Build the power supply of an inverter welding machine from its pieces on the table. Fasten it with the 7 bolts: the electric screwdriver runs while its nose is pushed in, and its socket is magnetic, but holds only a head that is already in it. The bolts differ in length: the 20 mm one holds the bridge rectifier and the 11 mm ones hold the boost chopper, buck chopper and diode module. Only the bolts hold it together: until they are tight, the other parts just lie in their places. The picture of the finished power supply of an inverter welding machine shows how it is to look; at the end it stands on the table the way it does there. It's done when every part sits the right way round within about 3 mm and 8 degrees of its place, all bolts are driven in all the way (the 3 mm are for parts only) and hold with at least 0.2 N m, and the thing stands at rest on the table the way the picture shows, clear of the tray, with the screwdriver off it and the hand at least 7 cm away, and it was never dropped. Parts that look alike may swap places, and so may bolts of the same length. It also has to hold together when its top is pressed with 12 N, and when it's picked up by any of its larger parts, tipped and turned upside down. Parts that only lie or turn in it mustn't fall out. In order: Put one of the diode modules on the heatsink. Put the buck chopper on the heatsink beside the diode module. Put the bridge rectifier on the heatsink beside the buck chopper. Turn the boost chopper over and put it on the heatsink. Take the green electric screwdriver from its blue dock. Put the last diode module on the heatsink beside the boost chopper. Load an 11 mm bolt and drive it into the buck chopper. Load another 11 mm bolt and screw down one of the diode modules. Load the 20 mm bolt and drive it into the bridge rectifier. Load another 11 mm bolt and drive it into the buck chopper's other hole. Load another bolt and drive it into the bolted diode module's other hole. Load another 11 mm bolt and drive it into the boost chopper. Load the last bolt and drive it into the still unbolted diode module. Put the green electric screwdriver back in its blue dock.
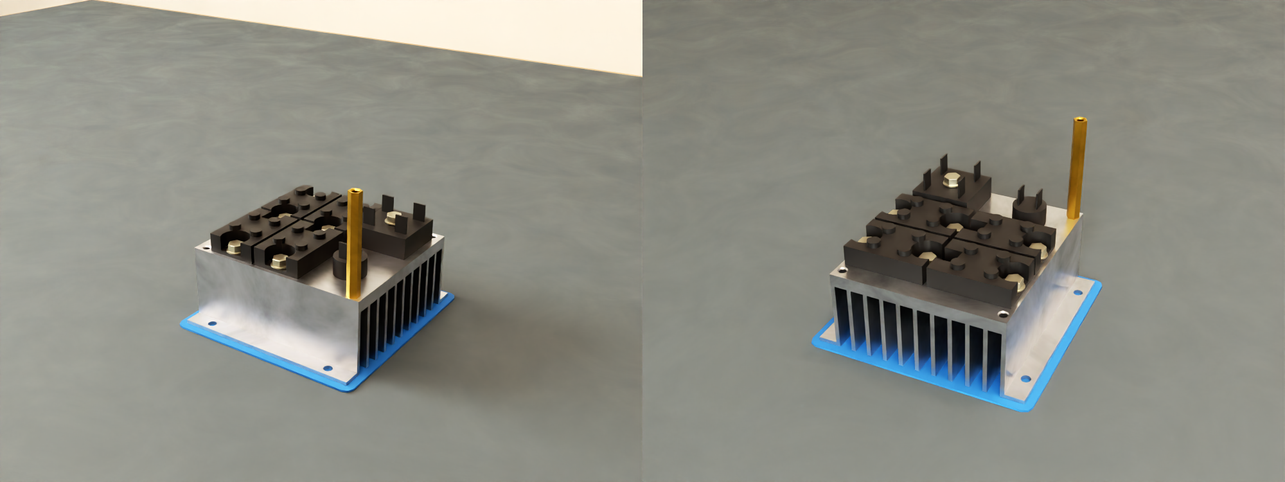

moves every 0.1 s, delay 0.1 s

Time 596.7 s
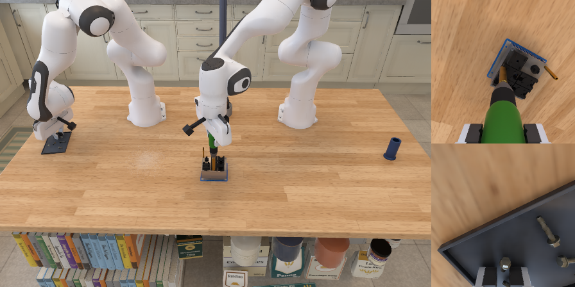C537 R329719557500600500466500406011e395578543 L500676489500600500456500590035e579565555

R500500500500500500500 L501495501
L499490501
L495483501500501500500
L487475500500504500500
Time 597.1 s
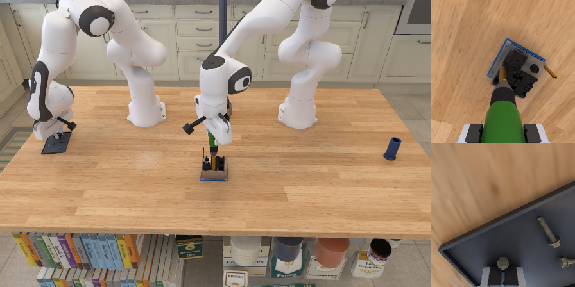C537 R329719557500600500466500406003e395578543 L500674489500600500456500590035e580564557

L480473499500506500500
R501497500 L472471500500507499500
R502493499500500499500 L467470501500509500500
R507488496500500496500 L463471501500510500500
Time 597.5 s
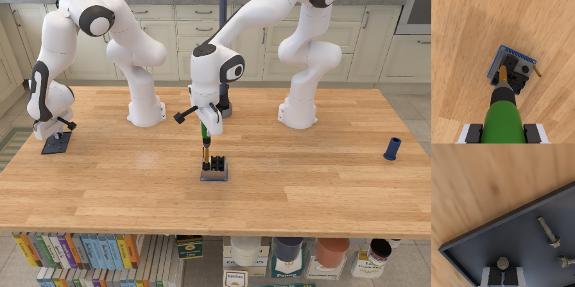C537 R329718557500600500466500406003e396577544 L491662490500600500465500594035e578565557

R514484492500500491500 L462472501500510500500
R525483485499499485500 L460472501500510500500
R536484481499499480500 L460471500500510501500
R543484479500499478500 L462472499500509500500
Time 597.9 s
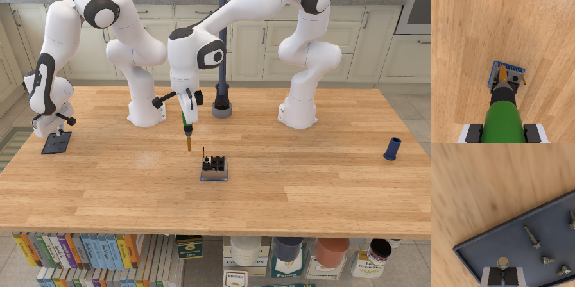C537 R337712552516599499467504406003e402570550 L474650490500600500479500598035e571569552

R545484477499499476500 L464472500500509500500
R546484477499498476500 L468479501500508500500
R545483477498498477500 L475488500500506501500
R546484477498498478500 L484498500500504501500
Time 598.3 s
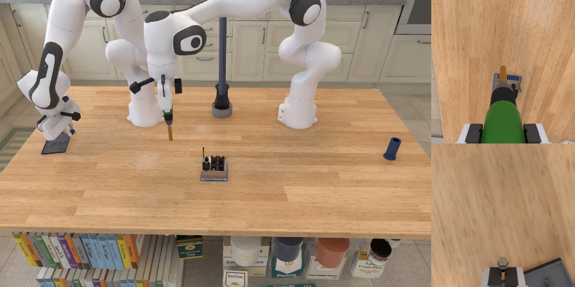C537 R353706544543590499471513405003e404566555 L461641490501600501491499600035e565574548

R547485476498498478500 L492502499
R546486476498498479500 L497503499499501500500
R544486476497498481500e504502495
R544487476497499482500
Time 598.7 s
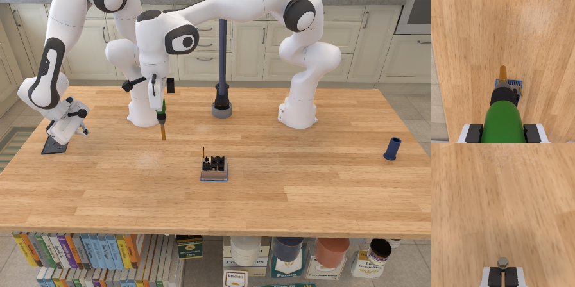C537 R375699533570571499480518404003e405565557 L457641490500600500495500600035e562577547

R545488476497499483500
R545488476496499484500
R545487477496498485500
R544488477496498486500
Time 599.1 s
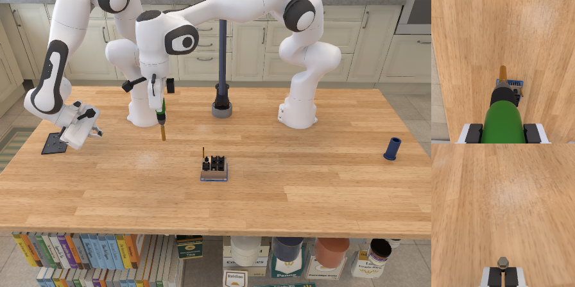C537 R391695524583555498485518403003e407566556 L457641490500600500495500600035e562577547

R544489475496499488500
R544490474496499489500
R544488473495499490500
R544489474495499491500
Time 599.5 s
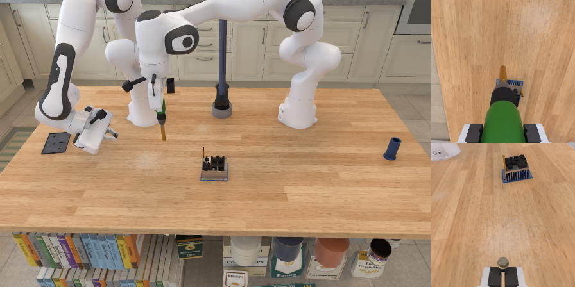C537 R412689512592538498492514401003e411566553 L457641490500600500495500600035e562577547

R544490474495499492500
R546491475495499493500
R546490476495500494500
R546491477494500496500
